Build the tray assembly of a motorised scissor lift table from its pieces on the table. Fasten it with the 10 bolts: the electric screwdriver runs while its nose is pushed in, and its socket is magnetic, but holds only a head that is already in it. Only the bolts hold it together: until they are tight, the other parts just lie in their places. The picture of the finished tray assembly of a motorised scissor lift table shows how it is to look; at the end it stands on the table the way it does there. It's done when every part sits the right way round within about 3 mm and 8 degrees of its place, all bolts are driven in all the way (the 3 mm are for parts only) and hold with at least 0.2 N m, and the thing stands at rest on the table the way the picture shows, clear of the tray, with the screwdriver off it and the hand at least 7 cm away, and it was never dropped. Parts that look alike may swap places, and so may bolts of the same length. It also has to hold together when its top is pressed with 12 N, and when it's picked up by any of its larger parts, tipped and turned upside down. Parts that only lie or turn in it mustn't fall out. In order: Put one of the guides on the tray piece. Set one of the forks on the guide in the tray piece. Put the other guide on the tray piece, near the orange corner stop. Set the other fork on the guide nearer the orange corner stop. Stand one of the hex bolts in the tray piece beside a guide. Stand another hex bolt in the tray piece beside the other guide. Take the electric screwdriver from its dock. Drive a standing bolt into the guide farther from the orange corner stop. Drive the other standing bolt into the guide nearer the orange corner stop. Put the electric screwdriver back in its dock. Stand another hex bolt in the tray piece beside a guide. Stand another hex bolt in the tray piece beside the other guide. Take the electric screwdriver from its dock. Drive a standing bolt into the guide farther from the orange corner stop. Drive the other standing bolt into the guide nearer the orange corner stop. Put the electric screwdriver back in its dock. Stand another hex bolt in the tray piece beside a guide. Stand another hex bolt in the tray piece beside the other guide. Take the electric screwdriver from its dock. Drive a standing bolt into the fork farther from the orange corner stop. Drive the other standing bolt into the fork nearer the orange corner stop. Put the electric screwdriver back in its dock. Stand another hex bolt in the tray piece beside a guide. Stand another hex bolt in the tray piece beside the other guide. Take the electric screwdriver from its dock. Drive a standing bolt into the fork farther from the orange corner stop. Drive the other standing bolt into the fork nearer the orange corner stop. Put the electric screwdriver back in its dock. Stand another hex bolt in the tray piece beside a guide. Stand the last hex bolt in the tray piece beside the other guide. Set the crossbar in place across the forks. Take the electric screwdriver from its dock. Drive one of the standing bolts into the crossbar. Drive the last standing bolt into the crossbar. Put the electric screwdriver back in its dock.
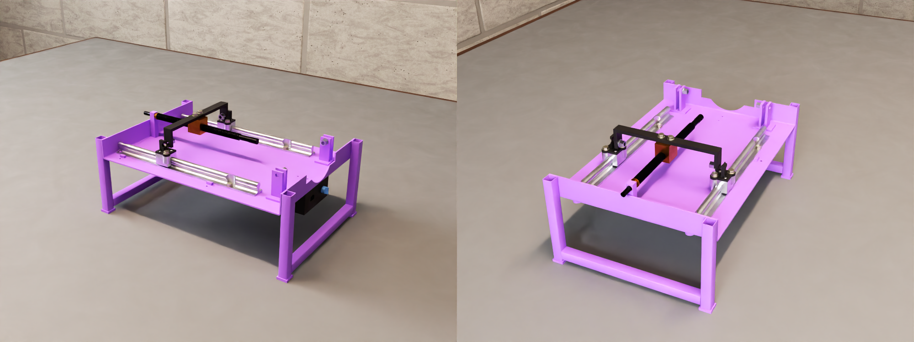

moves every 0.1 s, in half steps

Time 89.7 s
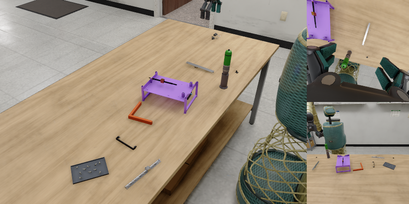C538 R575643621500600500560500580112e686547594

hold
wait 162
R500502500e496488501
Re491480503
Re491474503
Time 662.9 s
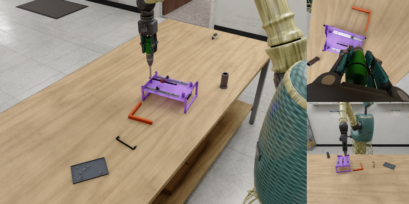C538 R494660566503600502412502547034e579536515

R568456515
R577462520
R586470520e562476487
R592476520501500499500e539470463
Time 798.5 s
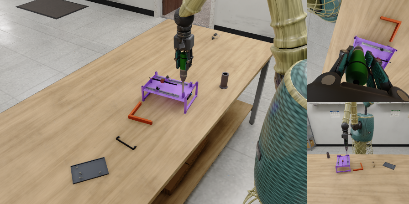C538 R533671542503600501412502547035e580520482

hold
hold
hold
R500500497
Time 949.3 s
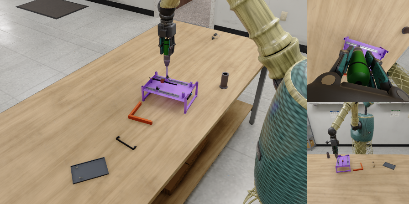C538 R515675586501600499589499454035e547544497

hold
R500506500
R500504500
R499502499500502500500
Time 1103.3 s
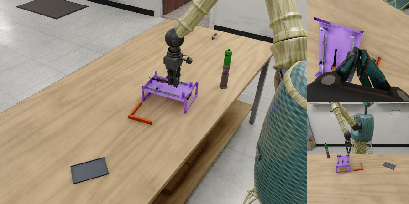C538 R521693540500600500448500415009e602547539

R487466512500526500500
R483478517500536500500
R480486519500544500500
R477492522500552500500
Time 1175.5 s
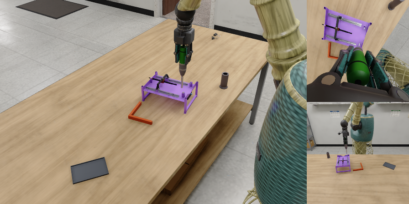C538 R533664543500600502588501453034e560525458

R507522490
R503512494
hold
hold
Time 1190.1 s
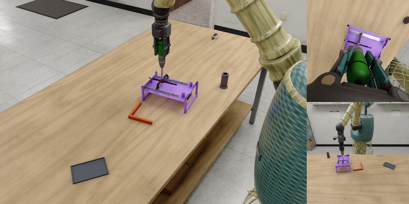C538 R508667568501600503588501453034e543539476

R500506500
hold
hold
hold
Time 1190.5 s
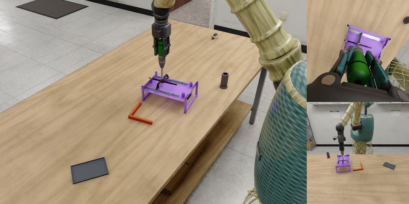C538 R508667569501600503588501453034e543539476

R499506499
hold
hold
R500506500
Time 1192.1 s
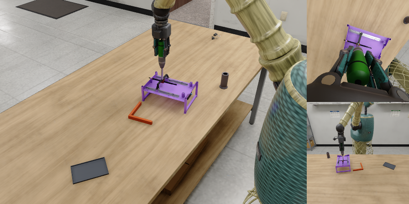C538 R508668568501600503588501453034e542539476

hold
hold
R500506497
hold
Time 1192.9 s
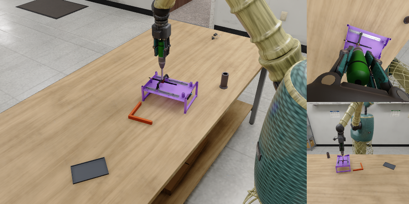C538 R508668569501600503588501453034e542539477

hold
R499506499
hold
R500508500
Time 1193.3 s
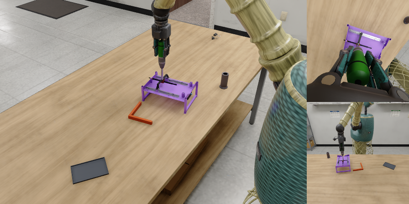C538 R508668569501600503589501454034e542540477

hold
hold
hold
hold
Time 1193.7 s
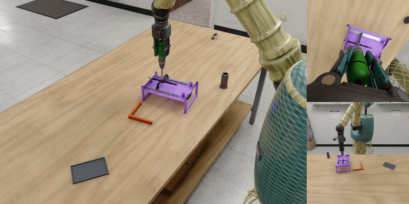C538 R508668569501600502588501453034e542540477

hold
hold
Re540482539
hold
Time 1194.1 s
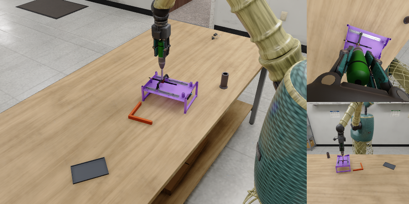C538 R508668568502600503588500453034e545538479

hold
hold
hold
hold
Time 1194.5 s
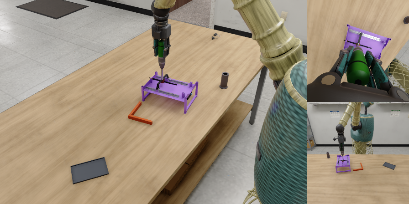C538 R508668569501600503588500453034e547537481

hold
hold
hold
hold
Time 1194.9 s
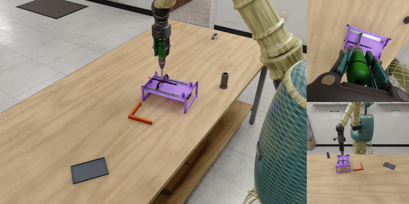C538 R508668569501600503588501453034e547537481

hold
hold
hold
hold
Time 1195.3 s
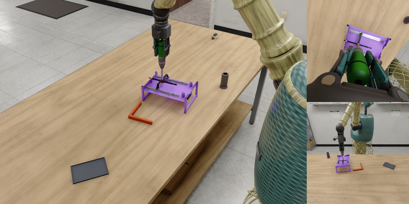C538 R508668569501600503588501453034e547537481

hold
hold
hold
hold
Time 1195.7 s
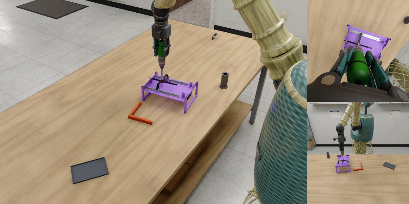C538 R508668569501600503588501453034e547537481

hold
hold
hold
hold
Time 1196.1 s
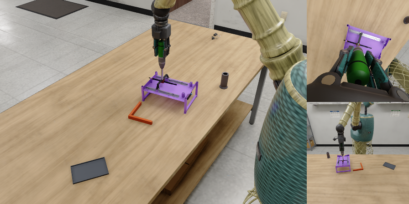C538 R508668569501600503588501453034e547537481

hold
hold
hold
hold
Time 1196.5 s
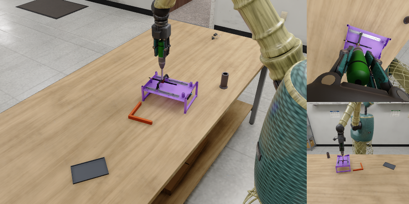C538 R508668569501600503588501453034e547537481

hold
hold
hold
hold
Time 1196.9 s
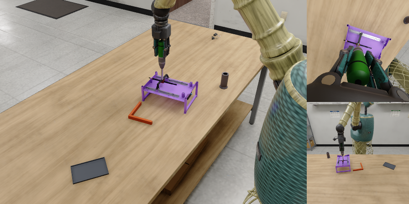C538 R508668569501600503588501453034e547537481

hold
hold
hold
hold
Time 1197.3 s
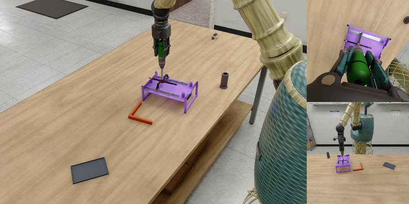C538 R508668569501600503588501453034e547537481

hold
hold
hold
hold
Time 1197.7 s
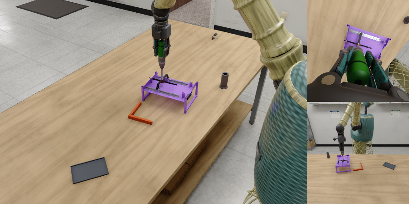C538 R508668569501600503588501453034e547537481

hold
hold
hold
hold
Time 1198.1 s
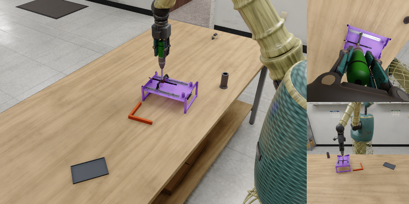C538 R508668569501600503588501453034e547537481

hold
hold
hold
hold
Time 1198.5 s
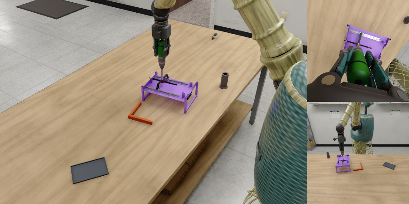C538 R508668569501600503588501453034e547537481

hold
hold
hold
hold
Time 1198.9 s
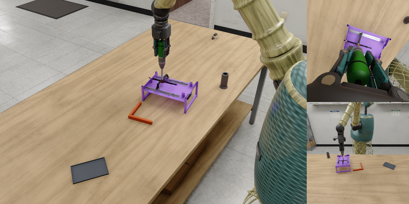C538 R508668569501600503588501453034e547537481

hold
hold
hold
hold
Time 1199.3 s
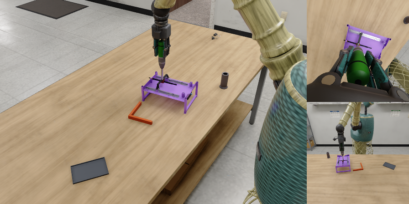C538 R508668569501600503588501453034e547537481

hold
hold
hold
hold
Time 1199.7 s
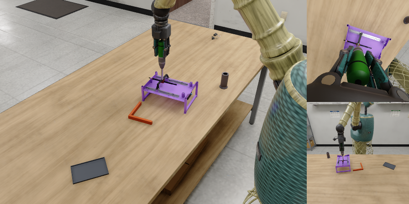C538 R508668569501600503588501453034e547537481

hold
hold
hold
hold
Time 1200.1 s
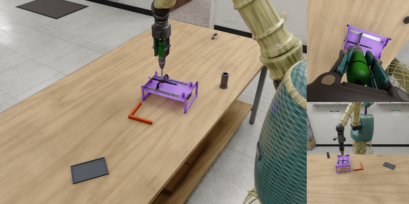C538 R508668569501600503588501453034e547537481

hold
hold
hold
hold
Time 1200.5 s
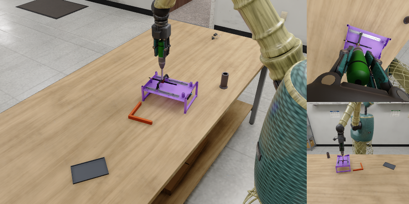C538 R508668569501600503588501453034e547537481

hold
hold
hold
hold
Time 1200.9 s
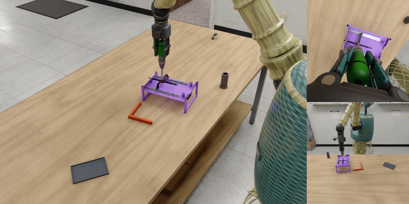C538 R508668569501600503588501453034e547537481

hold
hold
hold
hold
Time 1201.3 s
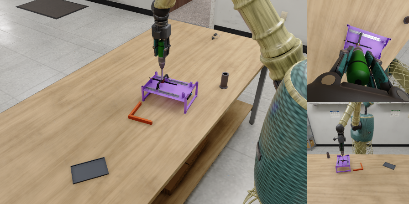C538 R508668569501600503588501453034e547537481

hold
hold
hold
hold
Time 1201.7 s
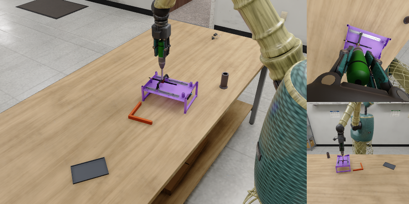C538 R508668569501600503588501453034e547537481

hold
hold
hold
hold
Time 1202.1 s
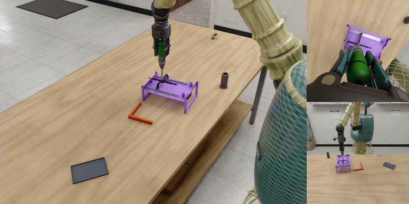C538 R508668569501600503588501453034e547537481

hold
hold
hold
hold
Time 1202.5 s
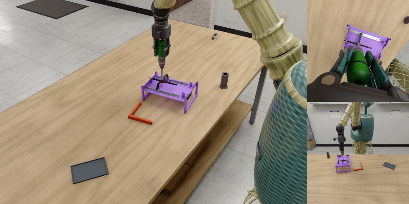C538 R508668569501600503588501453034e547537481

hold
hold
hold
hold
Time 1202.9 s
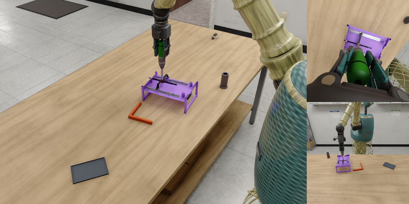C538 R508668569501600503588501453034e547537481

hold
hold
hold
hold
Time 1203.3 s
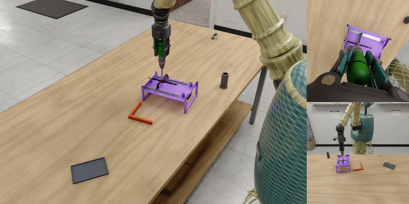C538 R508668569501600503588501453034e547537481

hold
hold
hold
hold
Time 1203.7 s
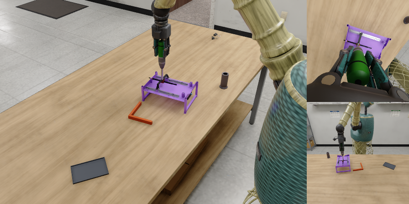C538 R508668569501600503588501453034e547537481

hold
hold
hold
R500504500
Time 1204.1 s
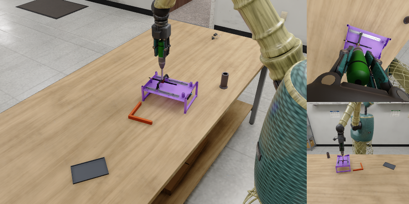C538 R508668569501600503588501453034e547537481

hold
R499502499
R500498500
R500492500
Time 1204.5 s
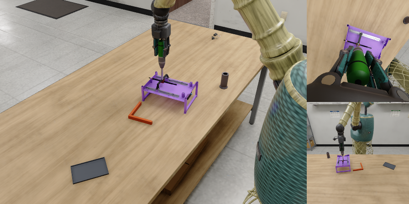C538 R508668569501600503588500453034e547537481

R500484500
R501472499
R504462499
R517462500
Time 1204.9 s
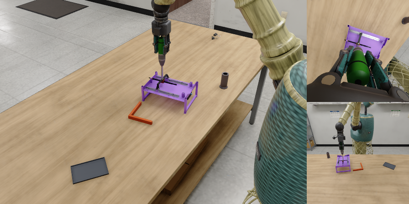C538 R508664569501600502588500453034e549535479

R528468506
R541472511
R554474512
R566478514
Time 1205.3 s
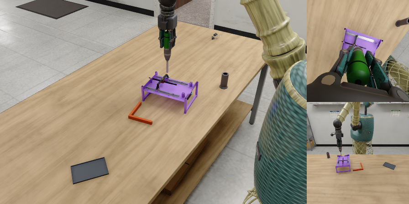C538 R517657571500600502588501453034e556531479

R577486517
R587494519
R597496523
R600496523
